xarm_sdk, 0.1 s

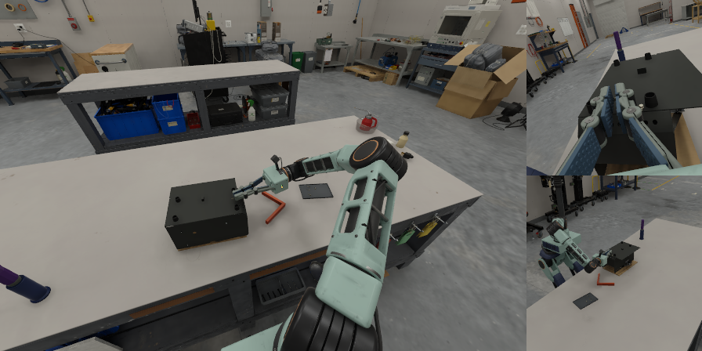R 503 29 177, -13 99 -9, 99 13 0, 6. Base. Camera 1 108 691, 72 -25 -65, -32 -95 0
arm.set_servo_cartesian([502.6, 29.3, 177.1, -177.8, -84.7, 95.4])
arm.set_gripper_position(37)
base.move(0.0, 0.0, 0.0)

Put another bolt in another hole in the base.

arm.set_servo_cartesian([500.5, 30.6, 207.8, -153.3, -80.3, 69.6])
arm.set_gripper_position(1)
base.move(0.0, 0.1, 0.0)
